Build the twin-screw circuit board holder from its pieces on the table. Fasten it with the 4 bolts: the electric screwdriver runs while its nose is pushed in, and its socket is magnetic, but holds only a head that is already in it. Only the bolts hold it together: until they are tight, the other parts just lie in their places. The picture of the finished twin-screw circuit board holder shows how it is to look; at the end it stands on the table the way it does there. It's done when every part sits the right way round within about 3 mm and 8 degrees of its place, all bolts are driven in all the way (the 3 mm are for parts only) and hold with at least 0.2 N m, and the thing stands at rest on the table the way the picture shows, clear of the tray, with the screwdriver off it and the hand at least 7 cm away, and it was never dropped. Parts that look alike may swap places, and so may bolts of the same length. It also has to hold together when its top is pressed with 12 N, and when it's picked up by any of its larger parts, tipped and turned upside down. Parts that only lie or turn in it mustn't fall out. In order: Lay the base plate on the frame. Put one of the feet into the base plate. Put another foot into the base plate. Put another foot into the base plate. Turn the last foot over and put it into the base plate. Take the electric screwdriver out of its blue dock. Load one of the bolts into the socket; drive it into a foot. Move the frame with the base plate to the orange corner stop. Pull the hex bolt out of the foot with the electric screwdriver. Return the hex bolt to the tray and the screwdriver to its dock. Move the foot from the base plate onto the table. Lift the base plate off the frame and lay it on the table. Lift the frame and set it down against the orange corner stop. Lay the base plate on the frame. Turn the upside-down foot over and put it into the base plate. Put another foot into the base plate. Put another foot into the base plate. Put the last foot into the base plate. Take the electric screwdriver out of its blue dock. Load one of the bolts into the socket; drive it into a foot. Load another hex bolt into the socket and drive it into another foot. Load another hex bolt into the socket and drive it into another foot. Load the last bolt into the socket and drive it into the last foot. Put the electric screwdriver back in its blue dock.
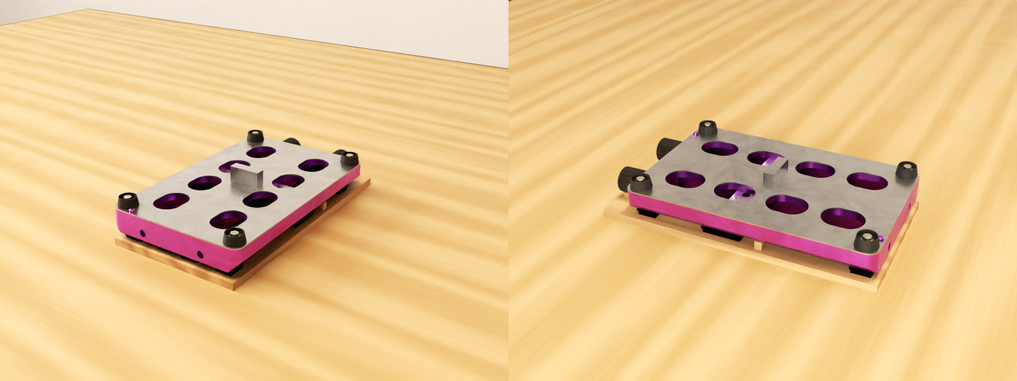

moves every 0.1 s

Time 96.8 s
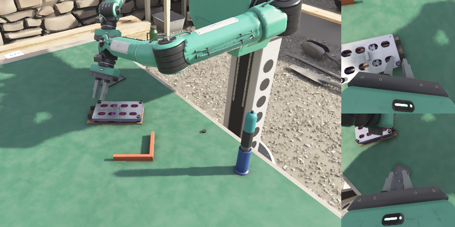C537 R429664573494582443400500509024e458594690 L429677515476582448409500542031e502610475

L541487485500496500500
L548494482500495500500
L552499480500494500500
L553500480500494500500e519499467
L553499479500495499500e516483470
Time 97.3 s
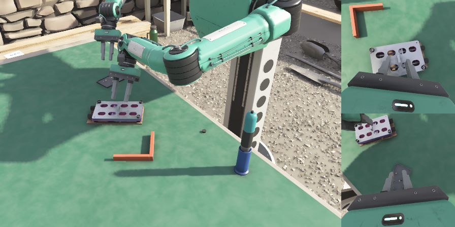C537 R429664573494582443400500509024e459594690 L453674506480582447406499535043e511609457

L553499478500495499500e513470473
L552500478500494499500e514474475
L552501479500494499500e514477478
Re499500499 L552500481500494499500e516483479
L553500482500494499500e518490479
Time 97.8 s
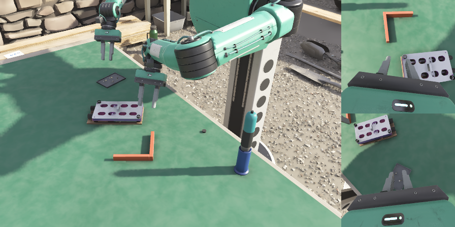C537 R429664573494582443400500509024e459595690 L480673495485582445403500526043e519597444

L553500481500494499500e517484482
Re499501499 L554500479500494499500e518485481
L554499480500494500500
L555501481499494500500
L553499481499495500500
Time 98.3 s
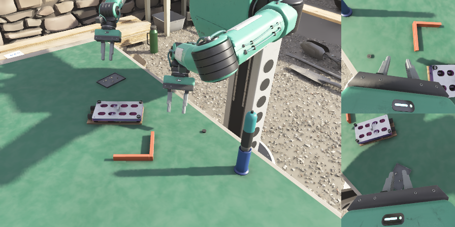C537 R429664573494582443400500509024e459594690 L508673485490582444401500516043e530592432

L552502482500495499500
L546508484500495499500
L536517487499496500500
L524522491499497500500
L511520496
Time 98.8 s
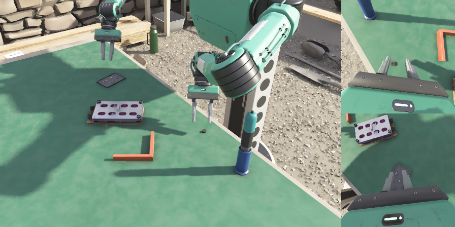C537 R429664573494582443400500509024e459594690 L529680478495582442400500509043e541598425

L503514499
hold
L501501500
hold
hold
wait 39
